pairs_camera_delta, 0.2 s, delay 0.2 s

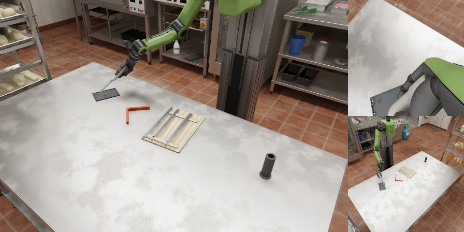R -342 -250 1576, -67 73 -12, -5 12 99, 21, tips 15 18 124, 24 53 125, 5 54 126, -10 43 56. Base. Camera 845, 0 -81 -59

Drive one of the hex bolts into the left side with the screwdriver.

position x=+6 y=+28 z=+16 rotation rx=-2.9 ry=+3.6 rz=+0.0 grip=-15 thumb thumb_x=+0 thumb_y=+19 thumb_z=-3 index index_x=-2 index_y=-8 index_z=-3 middle middle_x=+1 middle_y=-12 middle_z=-6 | base forward=+0 left=+0 turn_left=+0.0
